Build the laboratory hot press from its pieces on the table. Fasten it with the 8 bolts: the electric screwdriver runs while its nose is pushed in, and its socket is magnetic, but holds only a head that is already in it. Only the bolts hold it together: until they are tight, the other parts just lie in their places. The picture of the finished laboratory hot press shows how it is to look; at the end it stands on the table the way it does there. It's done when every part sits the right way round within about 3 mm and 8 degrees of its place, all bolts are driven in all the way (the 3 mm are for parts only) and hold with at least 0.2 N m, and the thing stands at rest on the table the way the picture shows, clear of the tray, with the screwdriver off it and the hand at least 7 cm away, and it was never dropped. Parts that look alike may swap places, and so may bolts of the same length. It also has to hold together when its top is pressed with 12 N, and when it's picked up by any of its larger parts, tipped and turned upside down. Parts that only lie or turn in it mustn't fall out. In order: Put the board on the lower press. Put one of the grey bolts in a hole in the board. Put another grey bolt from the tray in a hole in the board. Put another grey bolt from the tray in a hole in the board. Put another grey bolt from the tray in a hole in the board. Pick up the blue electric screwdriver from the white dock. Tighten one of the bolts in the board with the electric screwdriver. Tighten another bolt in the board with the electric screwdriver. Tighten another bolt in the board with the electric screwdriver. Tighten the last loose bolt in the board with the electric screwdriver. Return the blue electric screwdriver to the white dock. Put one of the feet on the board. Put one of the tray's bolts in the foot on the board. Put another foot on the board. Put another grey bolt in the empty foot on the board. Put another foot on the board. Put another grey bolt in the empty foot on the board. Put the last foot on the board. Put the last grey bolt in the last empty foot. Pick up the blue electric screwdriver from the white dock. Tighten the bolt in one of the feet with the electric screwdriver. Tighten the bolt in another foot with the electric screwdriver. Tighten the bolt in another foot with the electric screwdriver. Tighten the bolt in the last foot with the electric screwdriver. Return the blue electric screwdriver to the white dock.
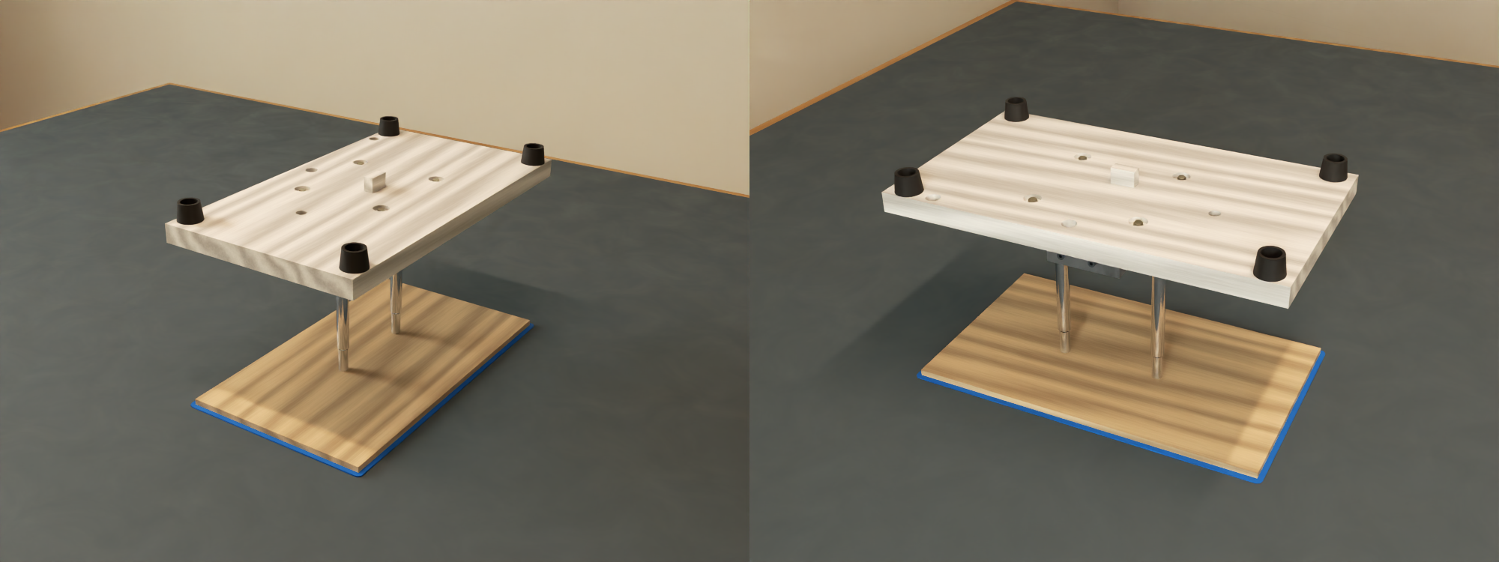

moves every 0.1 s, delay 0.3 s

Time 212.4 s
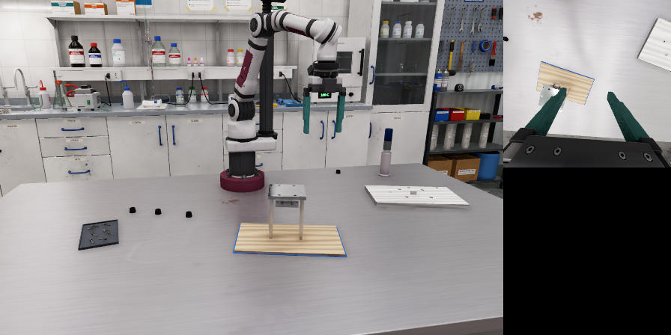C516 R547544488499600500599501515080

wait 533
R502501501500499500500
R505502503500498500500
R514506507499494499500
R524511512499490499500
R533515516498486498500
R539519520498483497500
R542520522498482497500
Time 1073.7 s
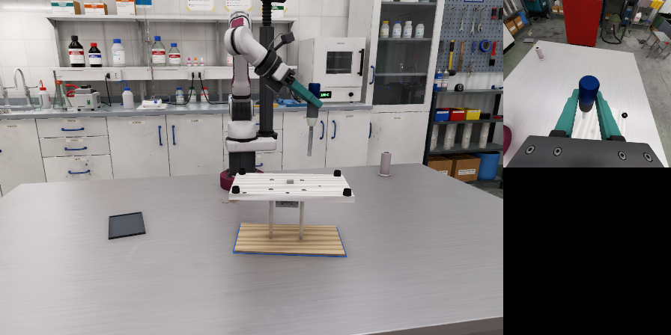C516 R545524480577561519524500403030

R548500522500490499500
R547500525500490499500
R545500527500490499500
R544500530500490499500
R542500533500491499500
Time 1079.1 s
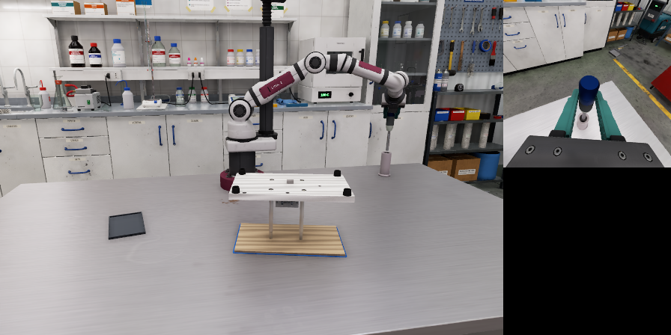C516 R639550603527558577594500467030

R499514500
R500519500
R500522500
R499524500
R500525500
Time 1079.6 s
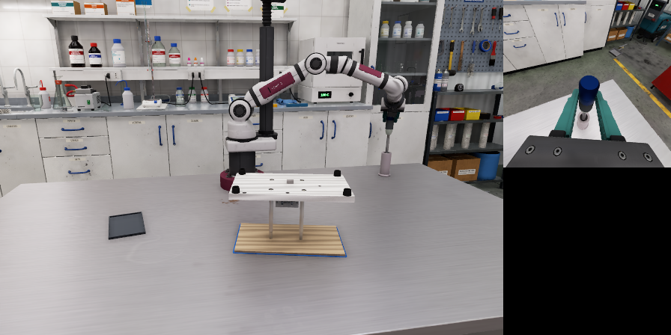C516 R639555603527558577594500467030

R500525499
R500524499
R500521499
R500516500
R500510500
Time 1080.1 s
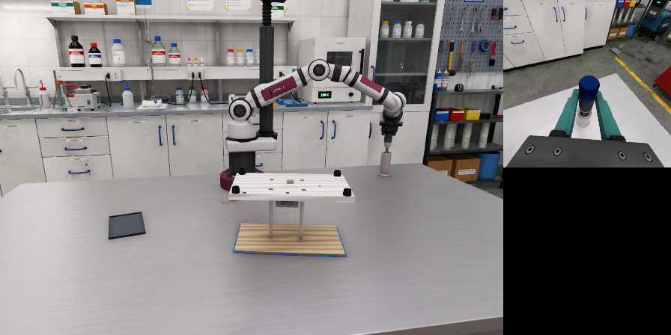C516 R639569603527558577594500467030

R500505500
R500502500
hold
hold
hold
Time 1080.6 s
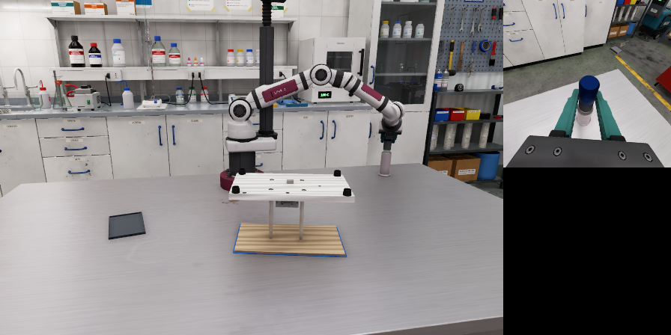C516 R639575603527558577594500467030

hold
R500500499499499500500
hold
R500500499499500500520
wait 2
R500500500500500500500
hold
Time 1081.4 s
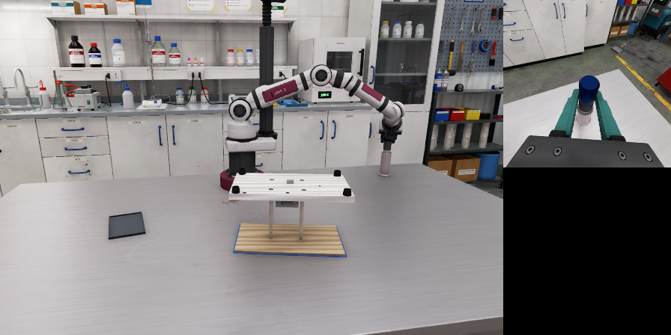C516 R639575603526558577594500467030

hold
hold
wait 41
R499499498
R498498496
R497494491
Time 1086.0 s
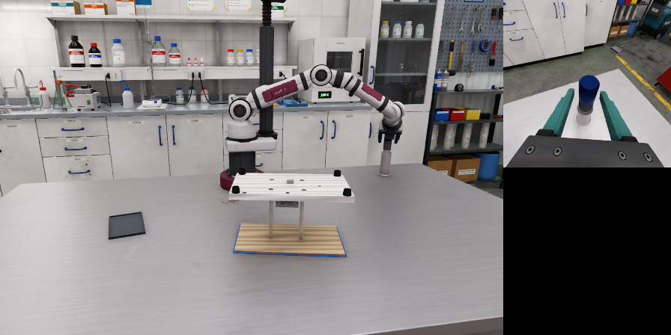C516 R639575603527558577594500467050

R495489484
R493483477
R491480474
R490481474
R491483477
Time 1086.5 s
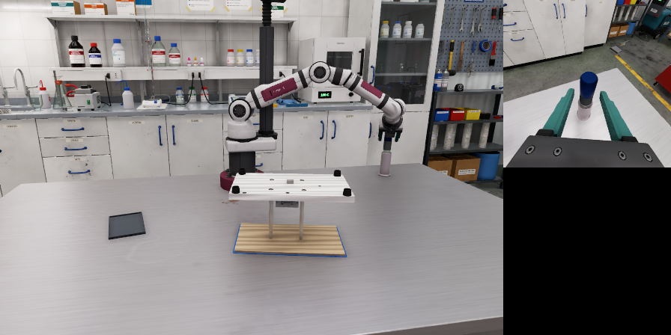C516 R637572598527558577594500467050

R494488484
R497493491
hold
hold
hold
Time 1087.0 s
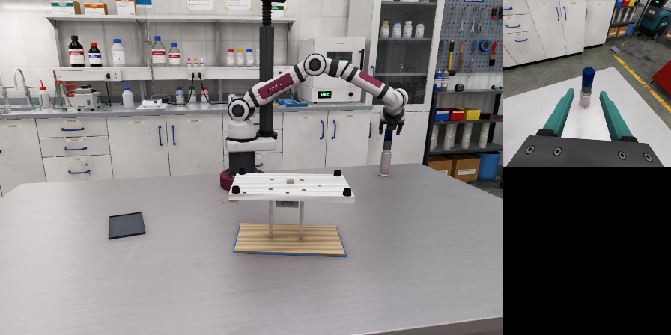C516 R633563586527558577594500467050

hold
hold
hold
hold
hold
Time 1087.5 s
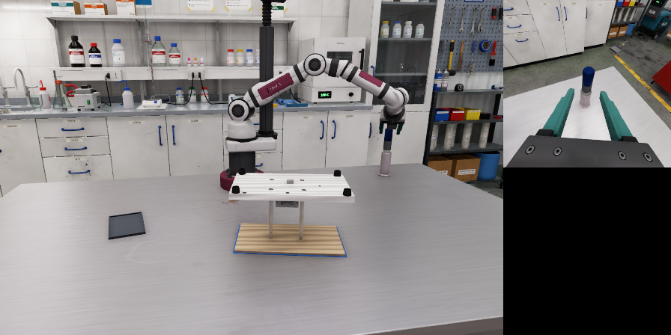C516 R633563586527558577594500467050

hold
hold
hold
hold
hold
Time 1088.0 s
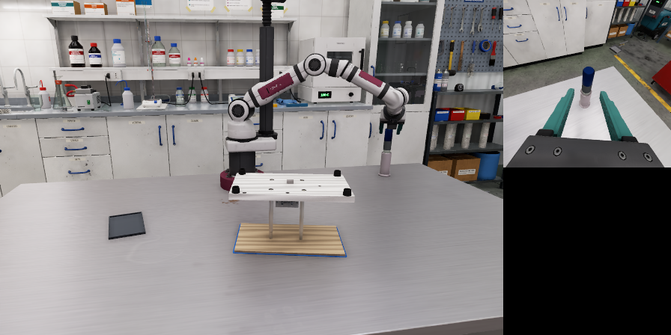C516 R633563586527558577594500467050

done
